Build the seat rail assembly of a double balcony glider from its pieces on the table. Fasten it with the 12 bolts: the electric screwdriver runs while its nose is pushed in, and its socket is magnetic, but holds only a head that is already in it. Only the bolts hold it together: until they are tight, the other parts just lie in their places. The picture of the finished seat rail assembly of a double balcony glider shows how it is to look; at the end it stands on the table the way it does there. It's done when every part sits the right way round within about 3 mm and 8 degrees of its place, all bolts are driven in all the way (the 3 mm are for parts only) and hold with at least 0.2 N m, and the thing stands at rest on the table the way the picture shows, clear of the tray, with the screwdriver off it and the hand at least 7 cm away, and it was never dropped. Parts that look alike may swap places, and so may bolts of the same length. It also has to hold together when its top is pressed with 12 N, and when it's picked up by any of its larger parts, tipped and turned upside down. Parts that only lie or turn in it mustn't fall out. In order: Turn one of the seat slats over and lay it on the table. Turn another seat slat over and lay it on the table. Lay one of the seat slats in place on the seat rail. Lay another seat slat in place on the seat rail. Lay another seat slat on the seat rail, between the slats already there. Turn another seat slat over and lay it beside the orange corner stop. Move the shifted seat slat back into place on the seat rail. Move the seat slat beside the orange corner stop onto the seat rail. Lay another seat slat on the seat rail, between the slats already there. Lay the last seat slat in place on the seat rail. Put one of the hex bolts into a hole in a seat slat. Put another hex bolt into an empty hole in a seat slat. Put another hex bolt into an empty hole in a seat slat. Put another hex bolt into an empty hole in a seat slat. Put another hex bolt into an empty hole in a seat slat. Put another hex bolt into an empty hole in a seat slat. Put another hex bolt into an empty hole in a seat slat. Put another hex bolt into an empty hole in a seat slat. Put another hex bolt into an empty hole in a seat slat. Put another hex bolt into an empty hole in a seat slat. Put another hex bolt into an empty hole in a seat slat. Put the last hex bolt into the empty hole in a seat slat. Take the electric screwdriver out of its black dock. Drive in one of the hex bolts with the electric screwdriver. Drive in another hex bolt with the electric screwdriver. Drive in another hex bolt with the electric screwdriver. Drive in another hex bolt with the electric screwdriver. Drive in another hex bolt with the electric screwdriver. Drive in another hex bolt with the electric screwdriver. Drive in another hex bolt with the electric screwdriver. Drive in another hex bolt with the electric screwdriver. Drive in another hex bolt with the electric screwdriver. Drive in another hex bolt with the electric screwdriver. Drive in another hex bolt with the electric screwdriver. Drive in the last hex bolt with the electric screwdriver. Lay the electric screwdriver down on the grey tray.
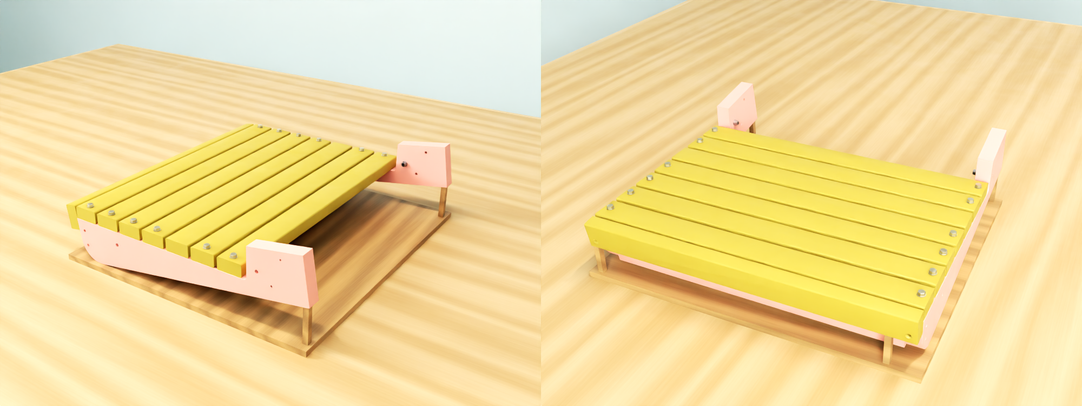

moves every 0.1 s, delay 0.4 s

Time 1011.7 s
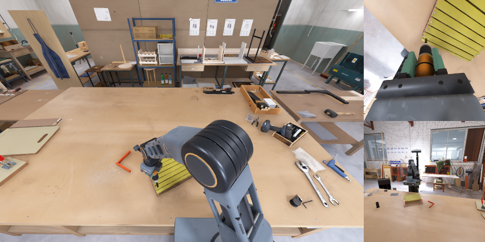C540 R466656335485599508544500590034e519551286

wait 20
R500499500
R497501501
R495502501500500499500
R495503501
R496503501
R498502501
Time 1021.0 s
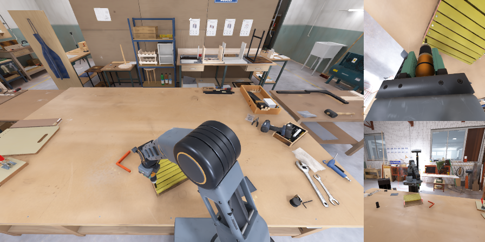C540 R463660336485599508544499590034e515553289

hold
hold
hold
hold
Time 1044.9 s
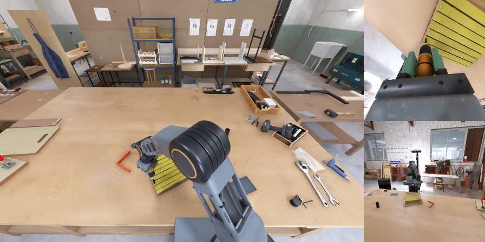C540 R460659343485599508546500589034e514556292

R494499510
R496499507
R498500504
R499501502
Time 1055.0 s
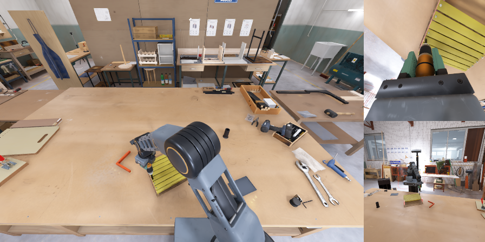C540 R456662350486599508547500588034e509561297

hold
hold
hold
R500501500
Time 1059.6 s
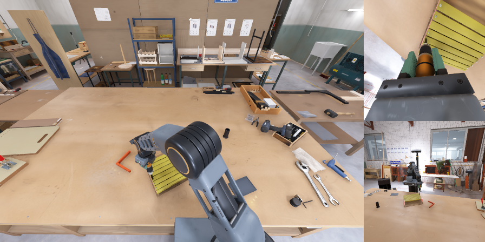C540 R456661349486599508547500588034e510561297

R500491500
R500487501
R499489504
R496495509
R493498513500501500500
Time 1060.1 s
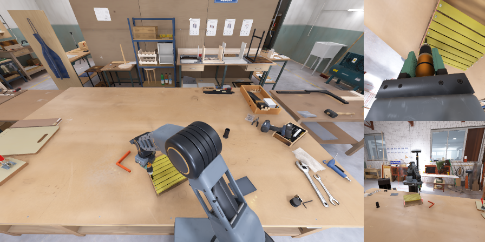C540 R456660349486599508547500588034e510560296

R492499512
R494499510
R496500507
R498500504
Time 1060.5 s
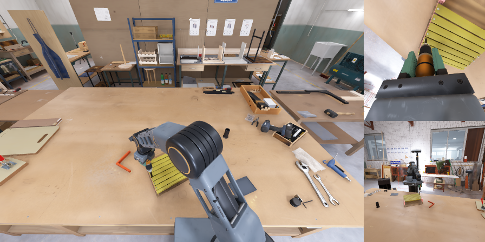C540 R455657352486599508547500588034e510560296

R499501501
R500501499
R501501499
R501501500
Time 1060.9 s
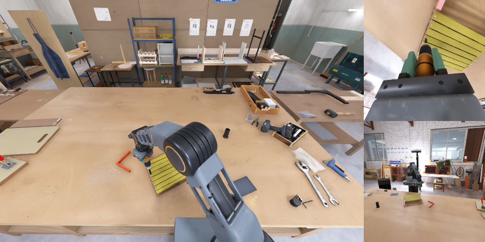C540 R452658356486599508548500588034e508563299

R500501500
R500501499
R500503499
R501504499
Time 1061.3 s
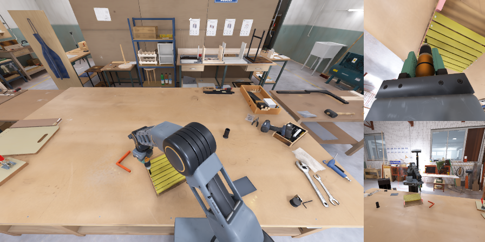C540 R452659356486599508548500588034e508564300

R501504500
R501504500
R501503500
R501499500
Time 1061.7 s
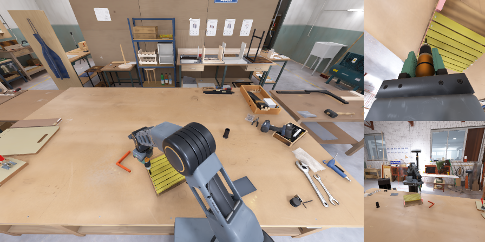C540 R452659356486599509548499588034e508564300

R500498500
hold
R500499500
hold
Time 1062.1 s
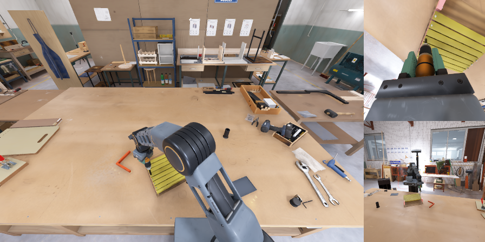C540 R452659356486599508548500588034e508564300

hold
hold
hold
hold
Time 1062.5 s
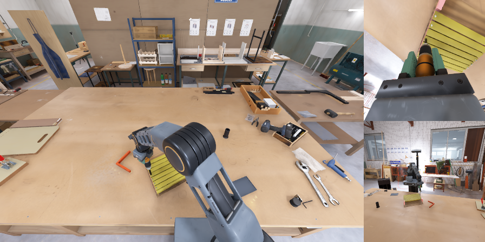C540 R452659356486599508548500588034e508564300

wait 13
R500500500
R500501500
R500503500
hold
R500503500
hold
hold
hold
R500503500
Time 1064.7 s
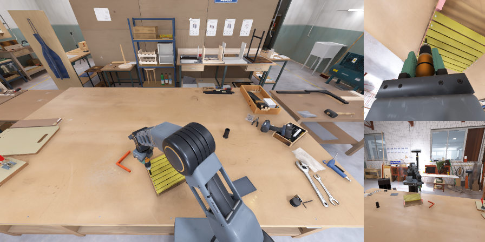C540 R452660356486599508548500588034e508564300

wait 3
R500503500
hold
hold
R500504500
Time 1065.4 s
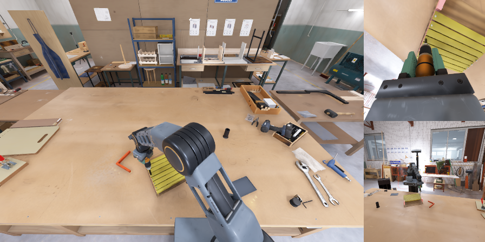C540 R452660356486599508548500588034e508564300

hold
hold
hold
R501504500
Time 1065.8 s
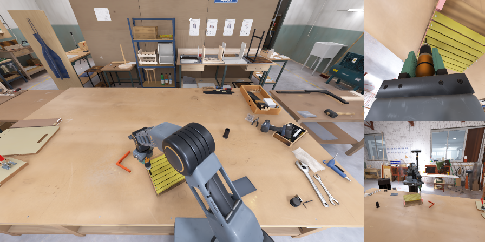C540 R452660356486599508548500588034e507564300

hold
hold
hold
R500504500
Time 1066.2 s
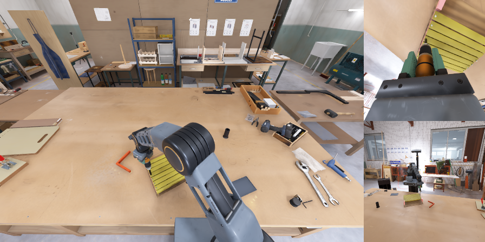C540 R452660356486599508548500588034e507565300

hold
R500504500
hold
hold
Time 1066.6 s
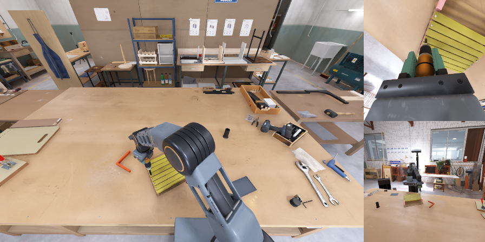C540 R452660356486599508548500588034e508564300

hold
hold
R500504500
hold
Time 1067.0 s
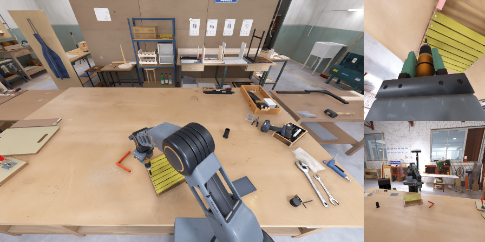C540 R452660356486599508548500588034e507565300

hold
hold
hold
R500504500
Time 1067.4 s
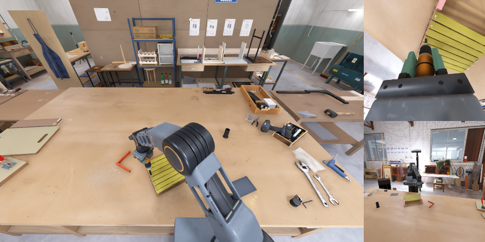C540 R452661356486599508548500588034e507565300

hold
R500504500
hold
R500504500
